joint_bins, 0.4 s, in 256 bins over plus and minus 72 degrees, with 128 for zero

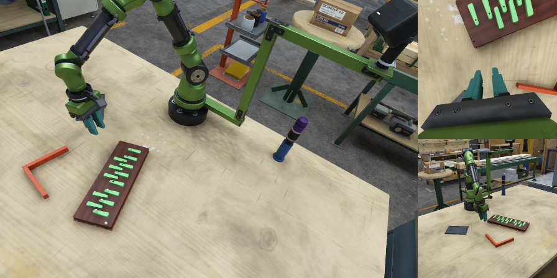R joints 38 25 13 110 -12 62 34, 342 -139 836, -4 19 -98, 98 18 -1, 24. Camera 654 378 1460, -62 -24 -74, -53 83 18

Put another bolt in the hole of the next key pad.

123 122 112 137 136 112 176 65
